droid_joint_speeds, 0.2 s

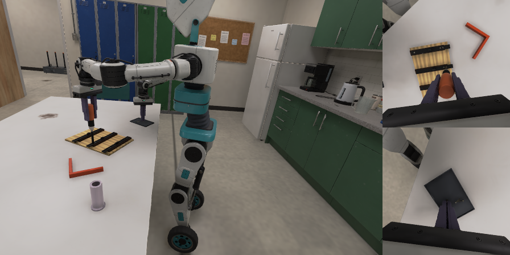R joints 56 40 -83 100 -118 80 -60, 417 -175 15, 0 0 -100, 85 52 0, 2. L joints 82 48 -86 89 84 -88 27, 514 274 176, 1 -1 -100, 23 97 0, 35. Torso joints 409. Base. Camera -106 1123 578, 11 -91 -40, -98 -16 11

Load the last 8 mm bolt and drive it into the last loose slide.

[0.00, 0.00, 0.00, 0.00, 0.00, 0.00, 0.00, 1.00, 0.00, 0.00, 0.00, 0.00, 0.00, 0.00, 0.00, 0.80, 0.000, 0.000, 0.000, 0.00]
